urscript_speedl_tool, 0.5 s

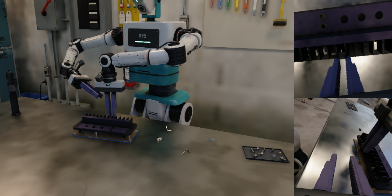R -255 377 1273, 76 45 -47, -41 -23 -88, 28. L -165 427 1115, 3 100 -1, -98 3 22, 12. Base. Camera 495, 0 29 96, 100 0 0

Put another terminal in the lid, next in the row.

speedl(in_tool([0.000, 0.000, 0.000, 0.00, 0.00, 0.00]), a=5) # right
rq_move(199) # right
speedl(in_tool([0.002, -0.002, 0.006, -0.06, 0.00, 0.00]), a=5) # left
rq_move(255) # left
set_base([0.000, 0.000, 0.000])
